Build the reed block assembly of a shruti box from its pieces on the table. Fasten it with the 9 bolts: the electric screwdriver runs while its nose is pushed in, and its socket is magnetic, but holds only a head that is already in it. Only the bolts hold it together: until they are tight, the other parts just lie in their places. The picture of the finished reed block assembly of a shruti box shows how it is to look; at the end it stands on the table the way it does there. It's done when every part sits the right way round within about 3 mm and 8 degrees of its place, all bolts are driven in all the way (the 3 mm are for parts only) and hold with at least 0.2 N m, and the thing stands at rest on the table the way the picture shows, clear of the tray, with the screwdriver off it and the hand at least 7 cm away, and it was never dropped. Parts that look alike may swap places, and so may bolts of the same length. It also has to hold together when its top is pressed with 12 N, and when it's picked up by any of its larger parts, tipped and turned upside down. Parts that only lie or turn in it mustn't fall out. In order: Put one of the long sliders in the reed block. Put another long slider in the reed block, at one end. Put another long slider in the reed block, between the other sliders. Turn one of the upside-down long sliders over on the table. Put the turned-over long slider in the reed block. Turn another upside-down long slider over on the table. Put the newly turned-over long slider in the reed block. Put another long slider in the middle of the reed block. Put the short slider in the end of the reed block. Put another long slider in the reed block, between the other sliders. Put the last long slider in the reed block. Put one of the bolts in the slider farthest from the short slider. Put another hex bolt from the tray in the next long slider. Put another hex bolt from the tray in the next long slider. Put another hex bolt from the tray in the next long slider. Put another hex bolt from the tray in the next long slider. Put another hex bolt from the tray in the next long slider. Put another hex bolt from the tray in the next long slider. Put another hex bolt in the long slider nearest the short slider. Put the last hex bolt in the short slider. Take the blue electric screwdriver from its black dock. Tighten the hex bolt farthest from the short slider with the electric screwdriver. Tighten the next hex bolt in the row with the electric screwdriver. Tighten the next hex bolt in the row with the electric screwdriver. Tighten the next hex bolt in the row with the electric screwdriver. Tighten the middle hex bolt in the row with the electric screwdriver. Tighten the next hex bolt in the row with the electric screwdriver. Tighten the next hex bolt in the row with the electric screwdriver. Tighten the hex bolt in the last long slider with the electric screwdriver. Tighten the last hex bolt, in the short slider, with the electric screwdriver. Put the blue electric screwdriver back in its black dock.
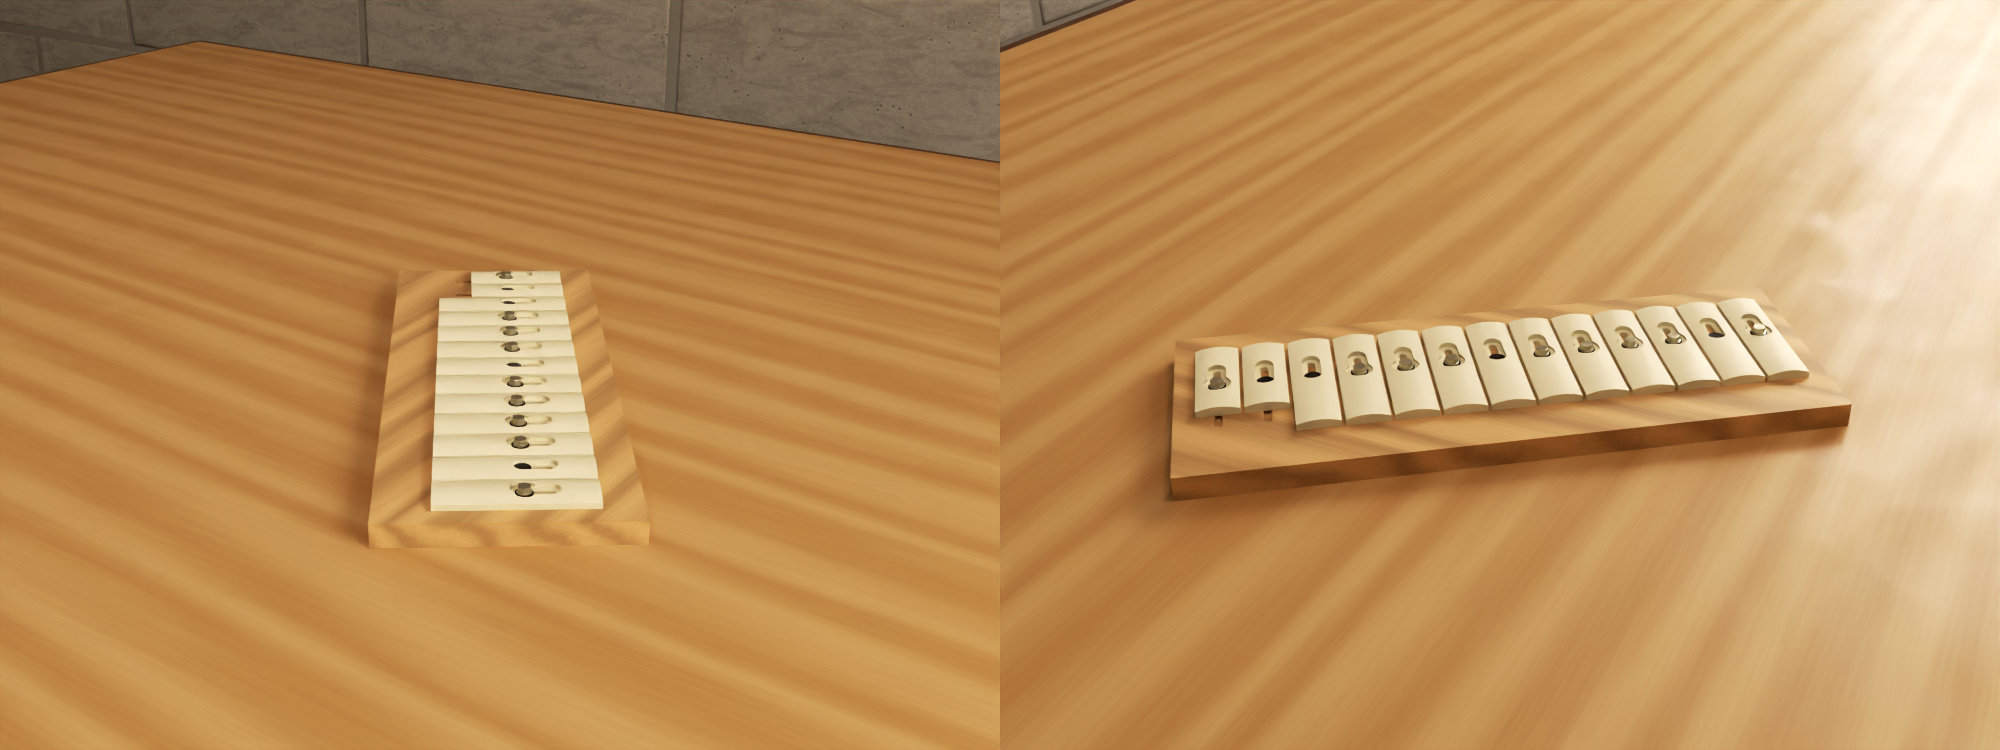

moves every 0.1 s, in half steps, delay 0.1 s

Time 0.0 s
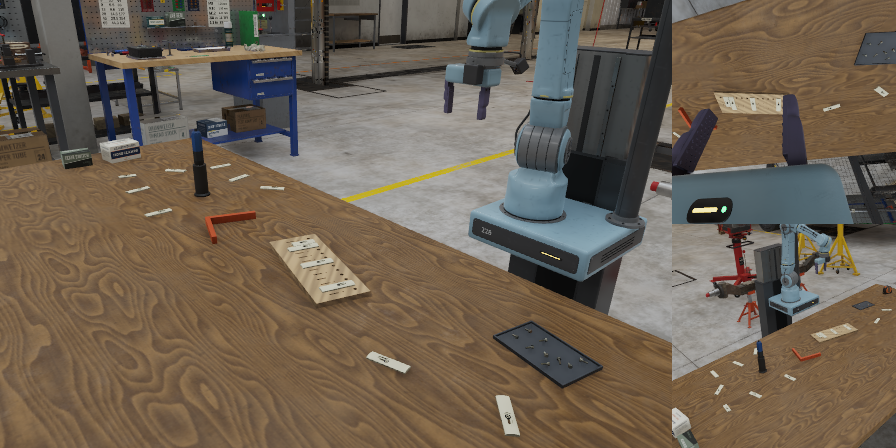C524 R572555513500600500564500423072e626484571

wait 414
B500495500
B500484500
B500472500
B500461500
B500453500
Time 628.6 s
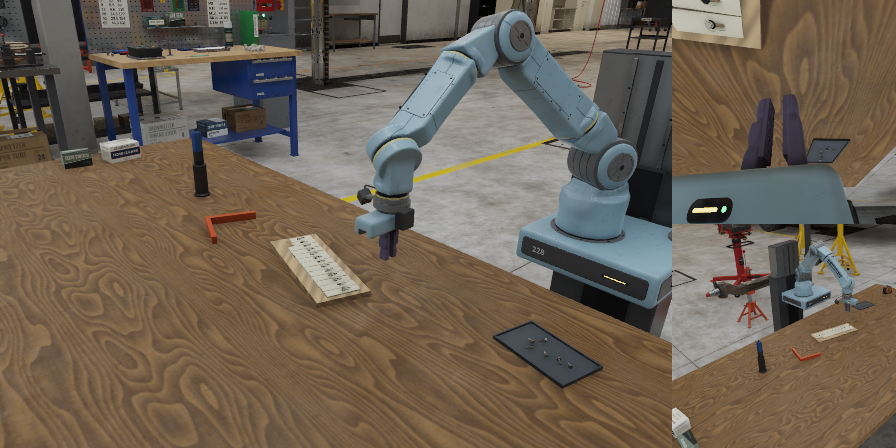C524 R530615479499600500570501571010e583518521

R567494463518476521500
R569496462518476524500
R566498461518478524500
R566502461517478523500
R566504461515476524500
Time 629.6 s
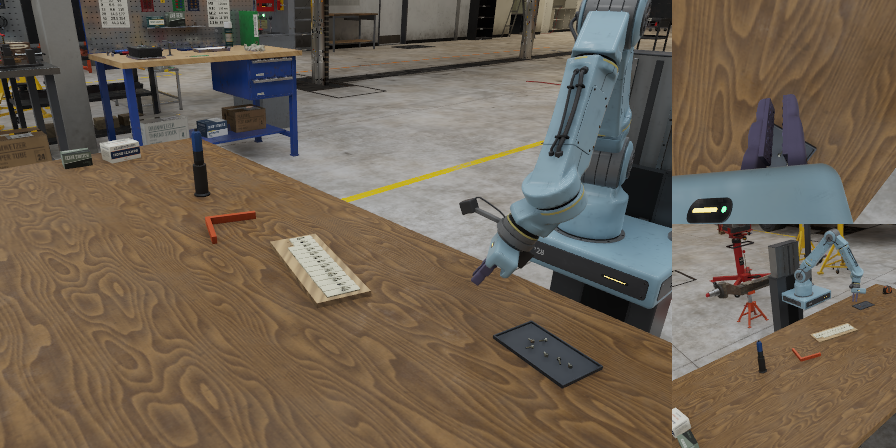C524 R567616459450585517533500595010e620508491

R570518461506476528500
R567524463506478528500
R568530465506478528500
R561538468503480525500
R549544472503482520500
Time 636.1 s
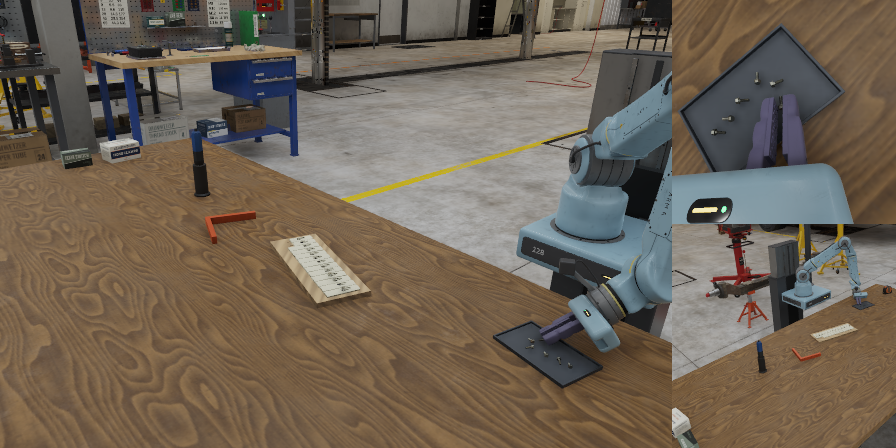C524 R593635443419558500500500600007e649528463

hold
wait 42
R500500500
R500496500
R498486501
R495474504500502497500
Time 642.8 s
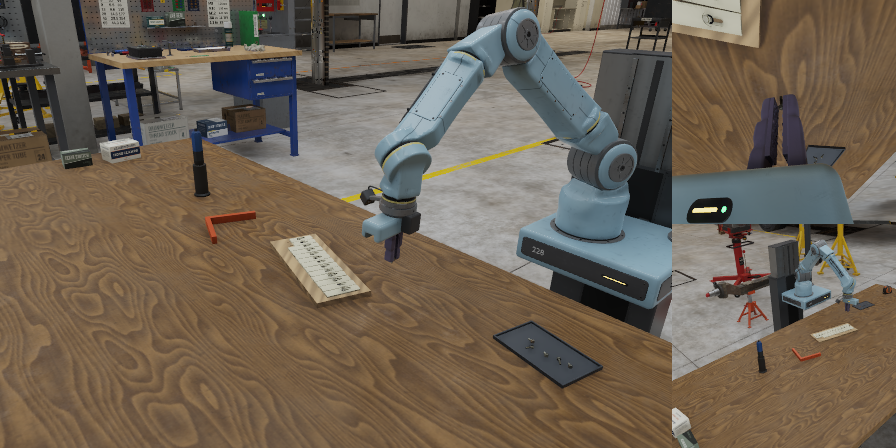C524 R528617481498600501570501572006e582519522

R430514544479524481500
R429516542477524482500
R430520544475524483500
R433526544475524486500
R440532539477522489500
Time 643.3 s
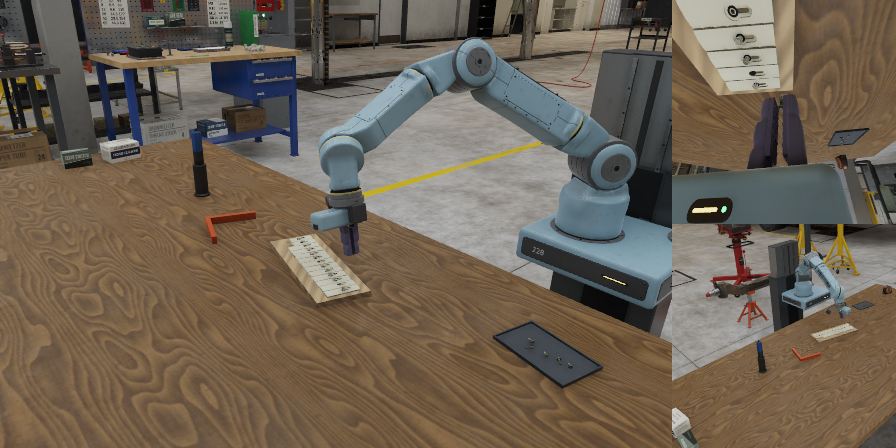C524 R509620492514597479584500555006e567535536

R451538531481518491500
R468536521487512492500
R482532513492506496500
R492520503
R498510501
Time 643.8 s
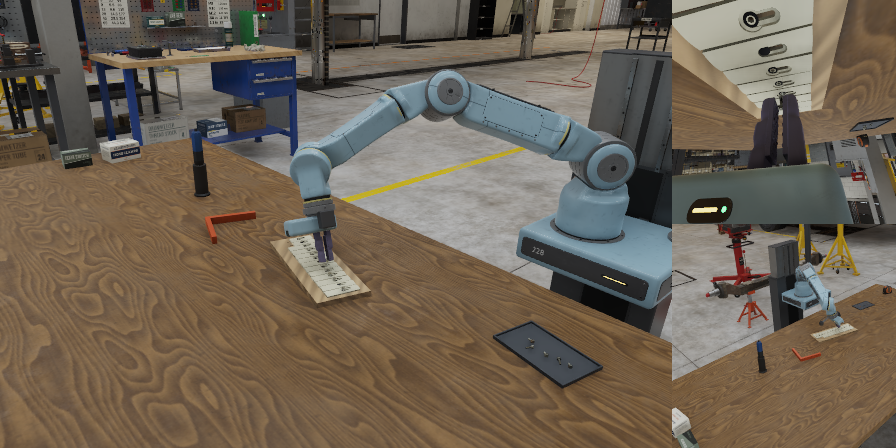C524 R498629500518591462591500542006e559551545

R500502500
hold
hold
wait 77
R502502499
R502506499
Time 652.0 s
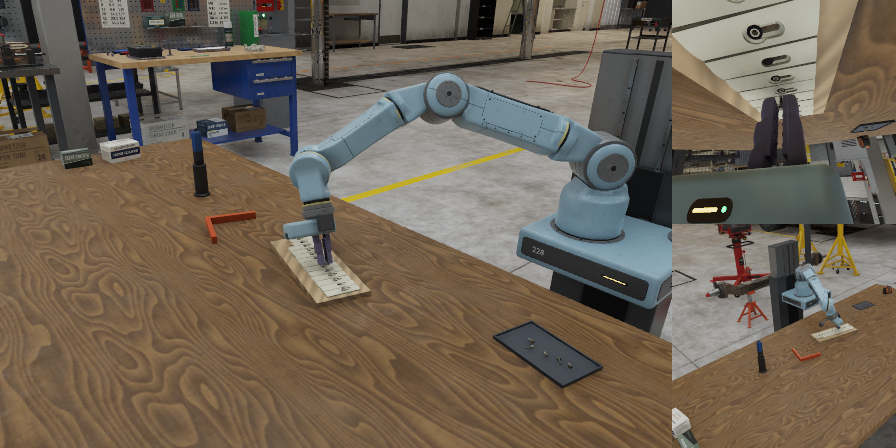C524 R498631500517591462591500542006e559551545

R500506500
R501506502499500498500
hold
R500502500
hold
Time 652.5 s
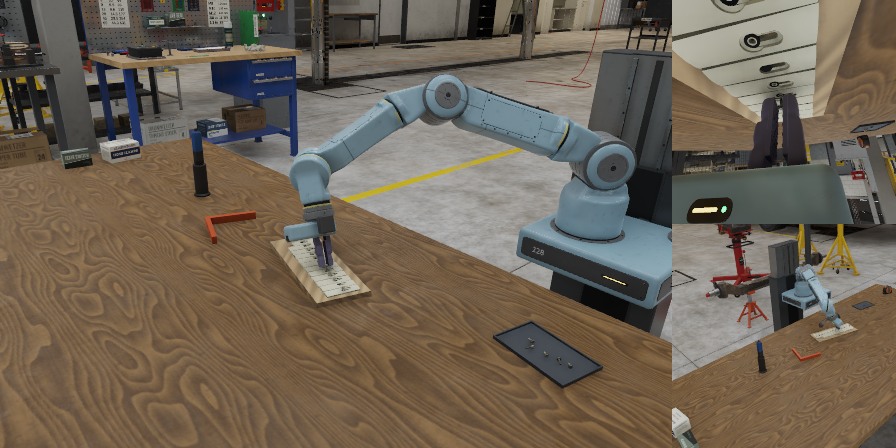C524 R498632500518591462591500542006e559552545

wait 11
R500500500503500500500
R500500500505500504500
R500500500505500504500
hold
hold
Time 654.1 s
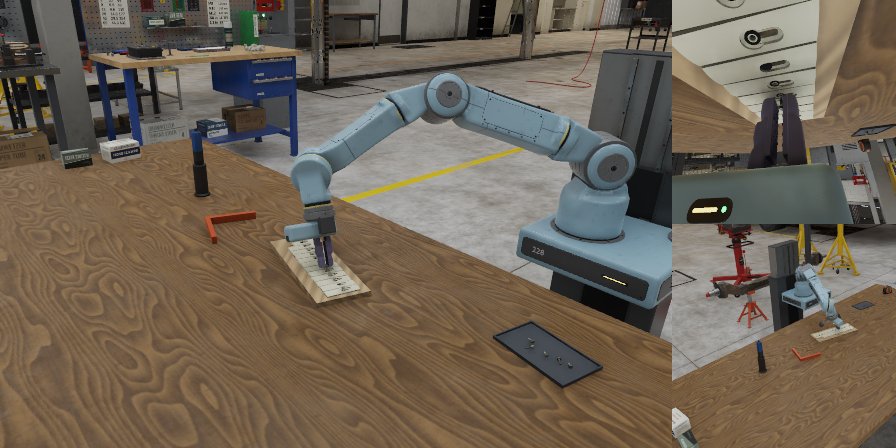C524 R498632500516592464591500542006e559551544

hold
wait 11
R500504500
R500508500
hold
R500502500
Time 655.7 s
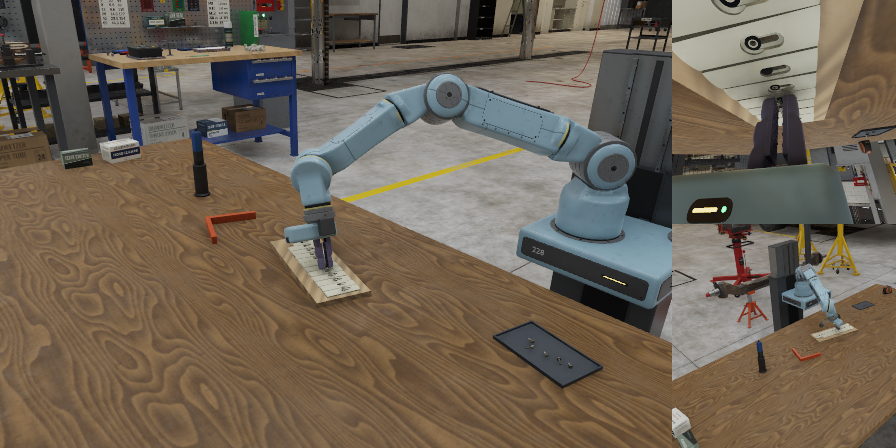C524 R498633500516592464591500542006e559552544

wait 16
R500500500500500500504
hold
hold
hold
R503498500
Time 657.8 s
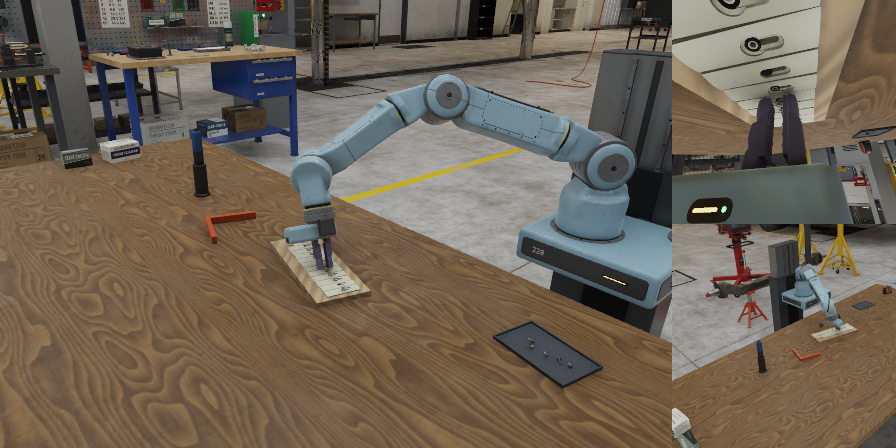C524 R498633500516592464591500542010e559552544

R503494500
R500492500
hold
hold
hold
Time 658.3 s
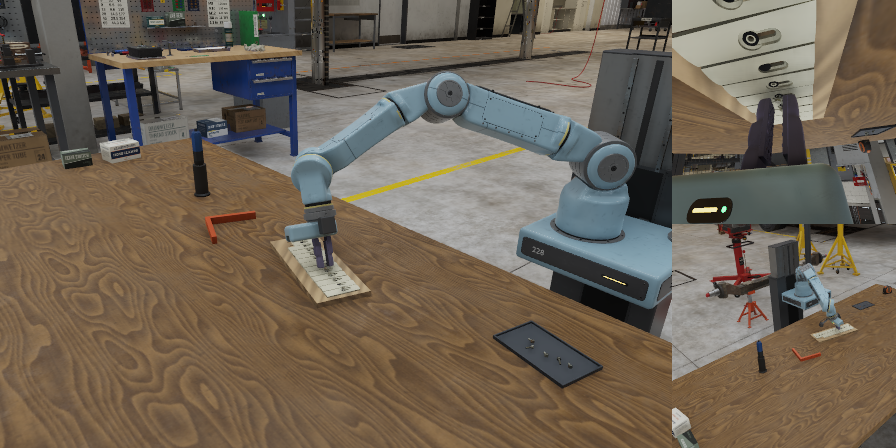C524 R498632500516592464591500542010e559551544

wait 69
R500498500
R500492500
R502484499
R506476498503502500500
R516470488507504502500
R534462475511504504500
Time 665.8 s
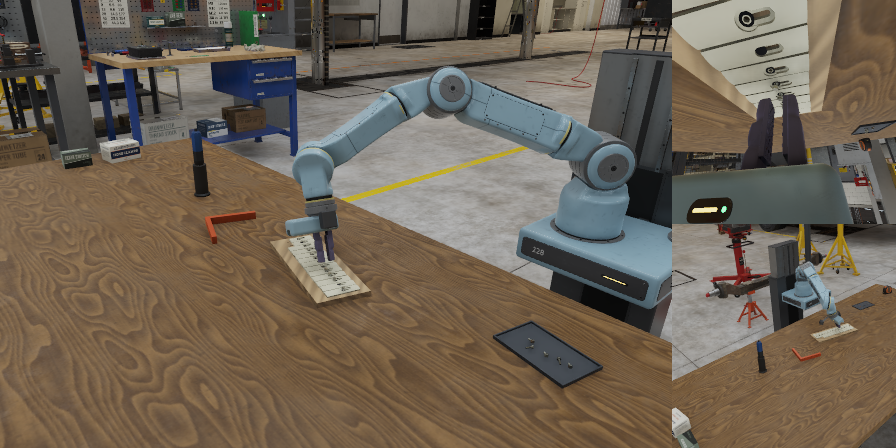C524 R499628500515593466591500541010e560548544

R550458460518508507500
R563462451523510511500
R571470445526510511500
R574476445527512510500
R574482445528512507500
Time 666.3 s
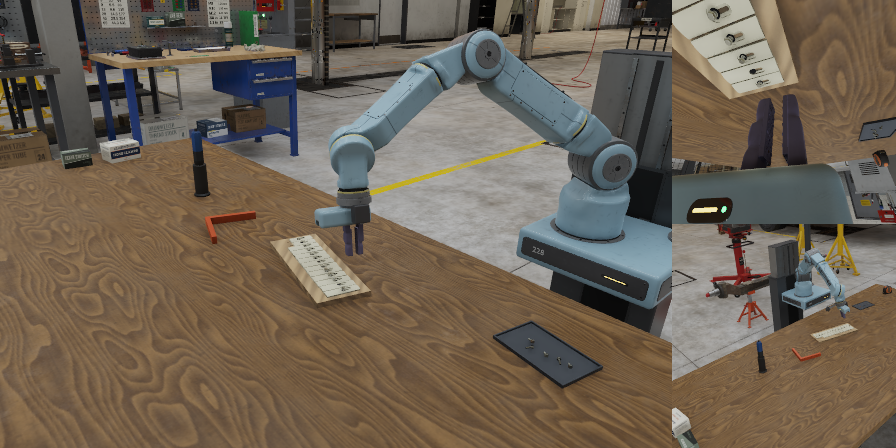C524 R515618488506598483594501533010e572528533

R576484444528512507500
R577488443529512509500
R576492444530512507500
R575496443529512506500
R575496440529512506500
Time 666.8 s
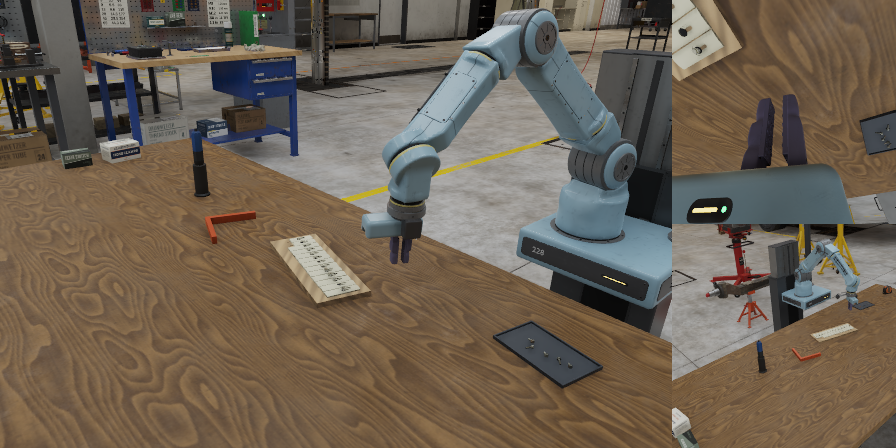C524 R536615473498600509598500522010e588517511

R577498439531512505500
R576500441530512503500
R578502440530512503500
R578504440530512503500
R579506439531512502500
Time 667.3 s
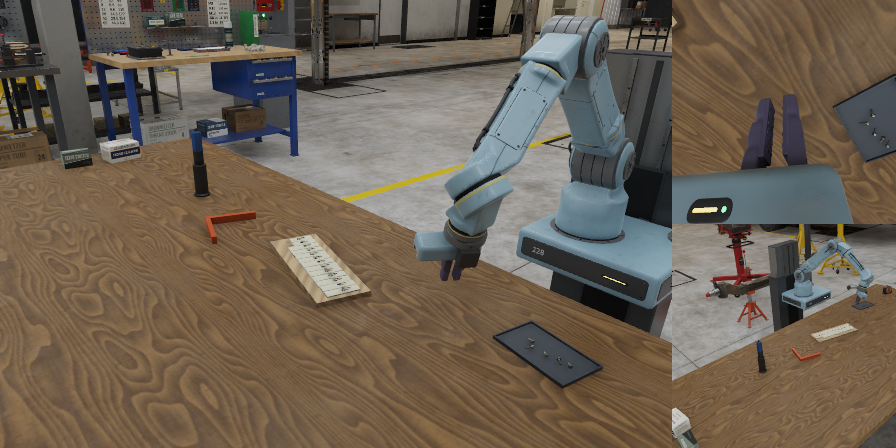C524 R557615457496593536600501510010e603519490

R579508442530512500500
R577510443530512500500
R576514441530512500500
R578518440532512499500
R577520443530512497500
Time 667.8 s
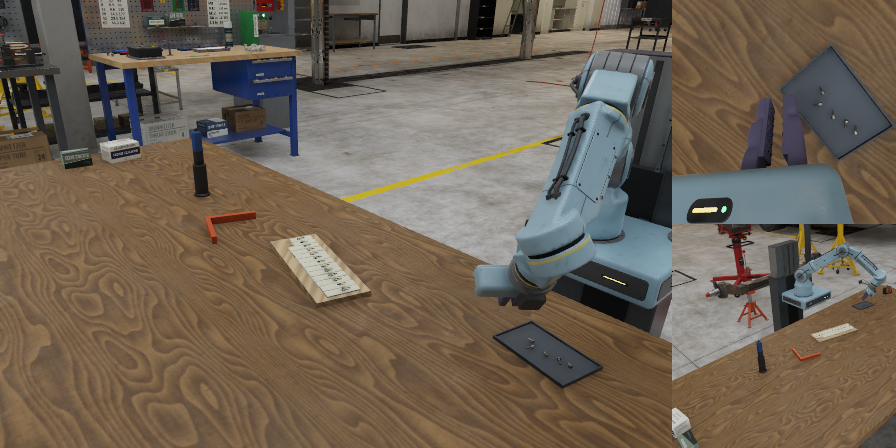C524 R578617440500579561600501498010e614532470

R575528443529512496500
R570534446526512495500
R560540453523510498500
R545542467518508497500
R530540480512506496500
